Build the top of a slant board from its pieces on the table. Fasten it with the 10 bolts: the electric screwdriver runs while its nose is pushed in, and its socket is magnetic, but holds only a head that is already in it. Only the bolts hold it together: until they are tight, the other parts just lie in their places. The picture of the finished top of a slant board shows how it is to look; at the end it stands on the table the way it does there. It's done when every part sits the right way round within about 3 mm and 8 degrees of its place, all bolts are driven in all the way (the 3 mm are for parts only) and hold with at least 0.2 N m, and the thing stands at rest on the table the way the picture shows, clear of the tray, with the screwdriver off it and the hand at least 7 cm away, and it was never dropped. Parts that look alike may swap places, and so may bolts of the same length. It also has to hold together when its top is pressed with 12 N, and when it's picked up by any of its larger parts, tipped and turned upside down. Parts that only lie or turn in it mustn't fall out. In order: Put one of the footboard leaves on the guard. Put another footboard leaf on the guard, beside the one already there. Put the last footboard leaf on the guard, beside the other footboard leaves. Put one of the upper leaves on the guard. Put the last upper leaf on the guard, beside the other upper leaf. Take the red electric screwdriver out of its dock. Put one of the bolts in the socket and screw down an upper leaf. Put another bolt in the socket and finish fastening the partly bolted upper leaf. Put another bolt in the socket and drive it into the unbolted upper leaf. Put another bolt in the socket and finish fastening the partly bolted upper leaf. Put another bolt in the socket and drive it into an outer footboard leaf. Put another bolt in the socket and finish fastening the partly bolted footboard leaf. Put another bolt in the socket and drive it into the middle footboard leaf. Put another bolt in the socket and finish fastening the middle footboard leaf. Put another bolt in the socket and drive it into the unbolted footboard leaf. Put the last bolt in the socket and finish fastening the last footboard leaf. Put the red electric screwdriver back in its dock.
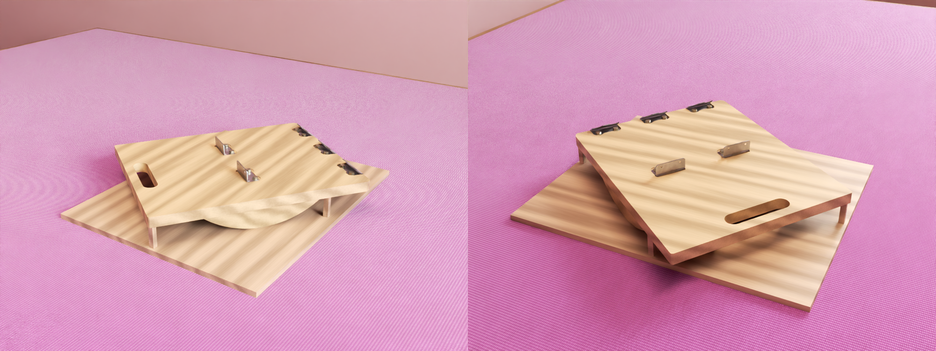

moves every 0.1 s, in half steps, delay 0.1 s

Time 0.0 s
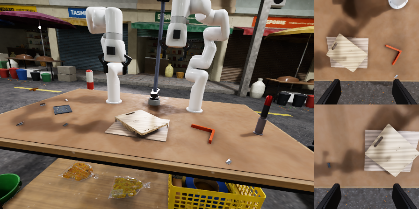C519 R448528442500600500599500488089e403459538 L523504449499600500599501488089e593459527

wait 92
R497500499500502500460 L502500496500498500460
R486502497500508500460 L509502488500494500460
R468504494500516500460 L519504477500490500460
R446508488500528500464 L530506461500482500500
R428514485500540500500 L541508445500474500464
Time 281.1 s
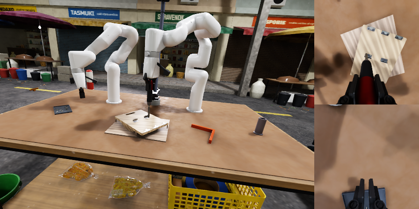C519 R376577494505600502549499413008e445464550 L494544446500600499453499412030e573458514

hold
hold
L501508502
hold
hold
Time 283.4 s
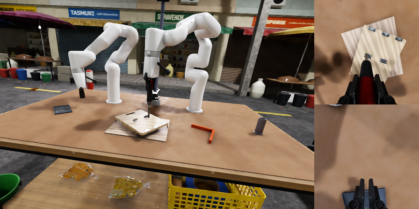C519 R376577494505600502549499413008e445464550 L494544446501600498457499410030e574458514

hold
hold
hold
hold
hold
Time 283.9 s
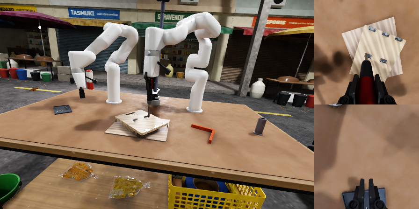C519 R376577494505600502549499413008e445464550 L494543446501600498457499410030e574458514

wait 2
R500496500
R500488500
R497478499
R497460499500502500500
R500442500500504500500
R500428500500504500500
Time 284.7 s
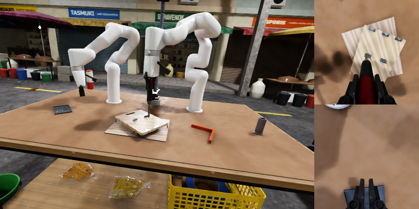C519 R376572494505600502548499412008e449466552 L494543446501600498457499410030e574458514

R498422501502504499500e526518519
R498416501502504499500
R500414500502504499500
R499414498502506499500
R499418498e503502501
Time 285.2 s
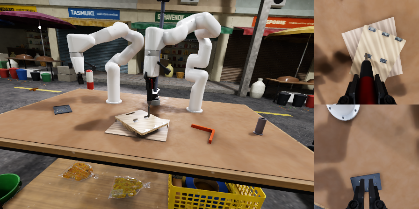C519 R376551494505600501545499411008e457472556 L494543446501600498457499410030e574458514

R499424498500504500500
R500440500502504499500
R500458500
R500472500
R498490501
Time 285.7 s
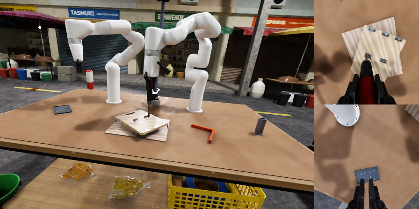C519 R376534494505600501541499409008e458472556 L494543446501600498457499410030e574458514

hold
R500500500
hold
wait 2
R499500498
R495498496500502500500
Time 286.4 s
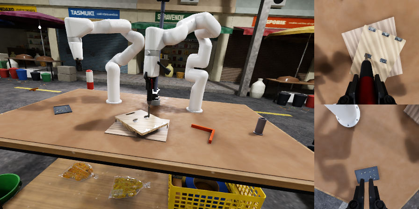C519 R376531494505600502541500409008e458472555 L494543446501600498457499410030e574458514

R489496490501502502500
R480492482505504504500
R472490473507504508500e480482467
R467490464505504509500
R459490452505504509500e468476451
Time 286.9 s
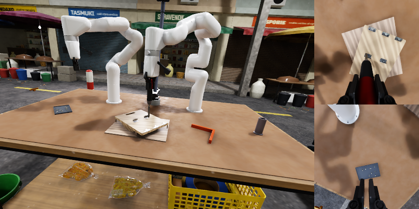C519 R371530490502600505539503408008e455469551 L494543446501600498457499410030e574458514

R452492440505504509500
R448494426503504510500e449474442
R448500417501504506500e441476440
R453506414499508503500
R461516416496516498500e423482453
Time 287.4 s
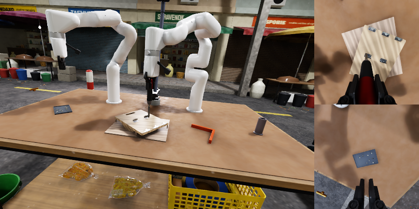C519 R358528473496600509535510407008e441462537 L494543446501600498457499410030e574458514

R475528424495526491500e426488458
R491538442496538486500e429494471
R508544467500548481500e438496482
R523542484504552476500
R533538497510556473500e454500497
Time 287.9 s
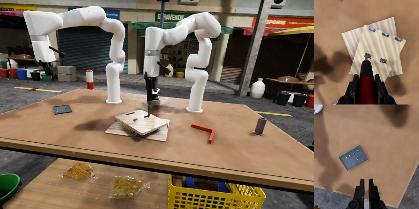C519 R353536456508599507507506400008e420459528 L494543446501600498457499410030e574458514

R537532503513558476500
R544522504515556475500
R546512507518558473500
R546498507521560473500e456502524
R548484506524558474500e458502535
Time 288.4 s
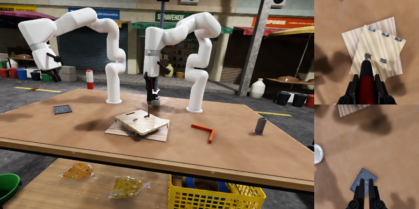C519 R363543456536593507458523412008e409459529 L494543446501600498457499410030e574458514

R542468507522558475500e463502543
R544456506522554475500e470504546
R542442512525554476500
R536430521523550479500e490504565
R520426530507534489500e507504573
